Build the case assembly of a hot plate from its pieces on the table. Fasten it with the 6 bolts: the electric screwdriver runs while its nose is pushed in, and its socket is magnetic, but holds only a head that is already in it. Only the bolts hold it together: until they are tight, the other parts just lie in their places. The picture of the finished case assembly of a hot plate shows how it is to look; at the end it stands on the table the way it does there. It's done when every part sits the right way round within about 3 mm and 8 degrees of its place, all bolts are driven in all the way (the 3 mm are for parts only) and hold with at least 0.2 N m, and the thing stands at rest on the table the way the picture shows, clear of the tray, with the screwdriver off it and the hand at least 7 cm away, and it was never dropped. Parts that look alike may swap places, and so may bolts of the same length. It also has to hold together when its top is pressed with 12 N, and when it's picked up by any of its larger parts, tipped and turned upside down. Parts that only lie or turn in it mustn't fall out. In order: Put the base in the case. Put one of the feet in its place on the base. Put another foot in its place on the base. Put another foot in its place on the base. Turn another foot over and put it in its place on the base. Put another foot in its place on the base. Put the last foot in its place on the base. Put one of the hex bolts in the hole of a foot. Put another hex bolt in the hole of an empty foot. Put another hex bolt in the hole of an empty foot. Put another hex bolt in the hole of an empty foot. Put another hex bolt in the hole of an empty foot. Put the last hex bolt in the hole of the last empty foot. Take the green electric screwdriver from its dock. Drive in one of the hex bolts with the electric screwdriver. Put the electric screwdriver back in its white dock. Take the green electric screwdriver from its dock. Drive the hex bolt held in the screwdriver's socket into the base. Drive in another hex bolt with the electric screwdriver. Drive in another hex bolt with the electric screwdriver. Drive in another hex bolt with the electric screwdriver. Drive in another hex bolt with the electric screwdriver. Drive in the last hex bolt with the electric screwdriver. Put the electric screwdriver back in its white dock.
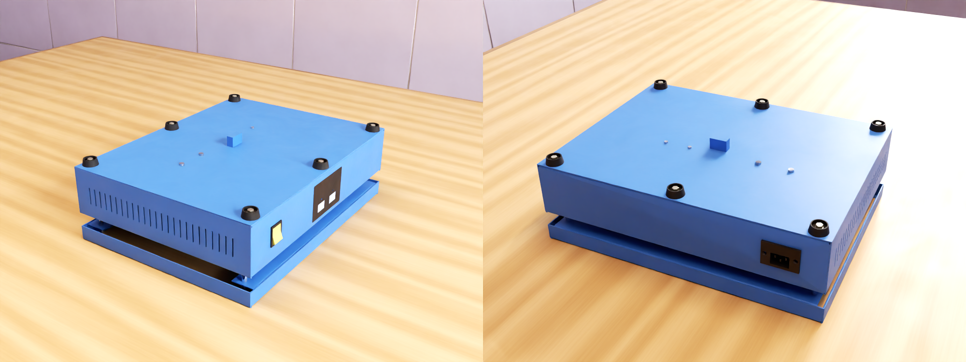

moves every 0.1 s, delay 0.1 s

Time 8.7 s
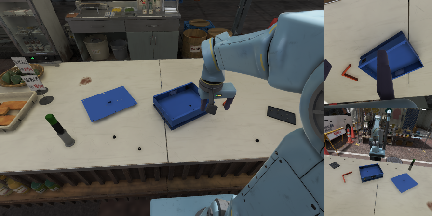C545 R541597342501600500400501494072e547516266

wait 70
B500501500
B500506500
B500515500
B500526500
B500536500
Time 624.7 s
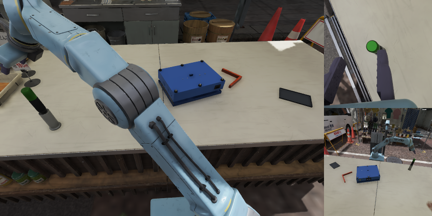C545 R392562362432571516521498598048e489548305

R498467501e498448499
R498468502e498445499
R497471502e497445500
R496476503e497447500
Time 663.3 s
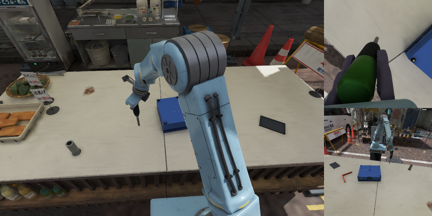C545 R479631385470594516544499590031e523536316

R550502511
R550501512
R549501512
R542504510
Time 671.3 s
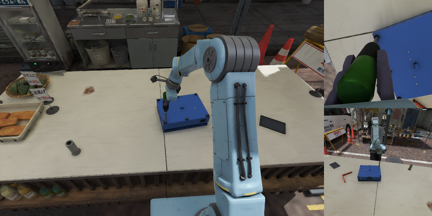C545 R508636396466594495486500599031e544545333

R497500499500481500500
R498500499500482500500
R498500498500482500500
R498500498500482500500
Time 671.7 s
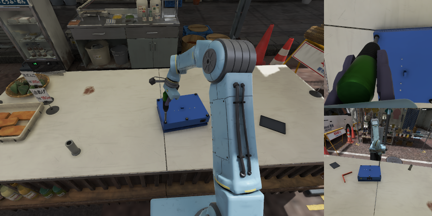C545 R507636396469594486459500591031e545548336

R498499498500482500500
R498499499500486500500
R499500499500493500500
hold
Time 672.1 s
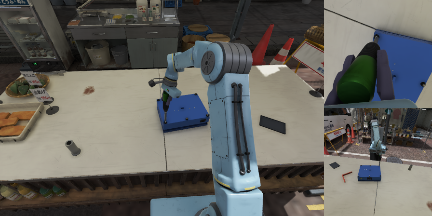C545 R506636395473594479439500580031e544550338

hold
hold
Re487499497
hold
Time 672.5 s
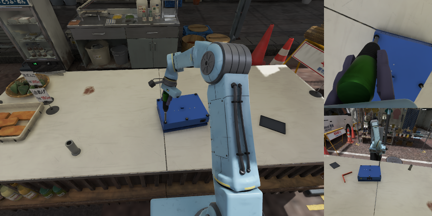C545 R506636395473594479439500579031e542550337

hold
hold
hold
R500499500
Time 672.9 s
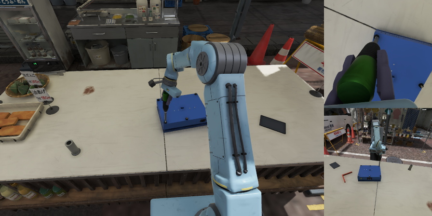C545 R506636395473594479439500579031e541550337

hold
R501498500500505500500
R503498499500511500500
R505497498500521499500
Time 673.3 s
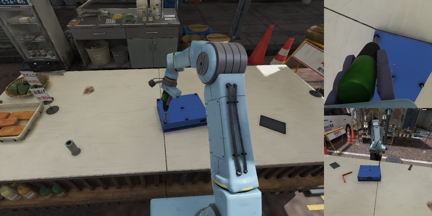C545 R506636395472594480443500582031e541548336

R507497498500531499500
R507497498500538500500
R508498498500542500500
R509498498500542499500
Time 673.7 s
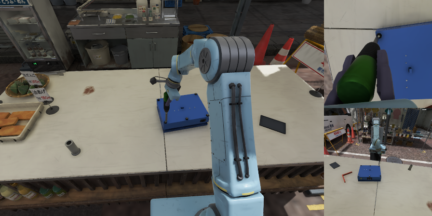C545 R509635394466594496488500599031e540541328

R509497497499539499500
R507498497499530500500
R504499498500520500500
R502499499500510500500
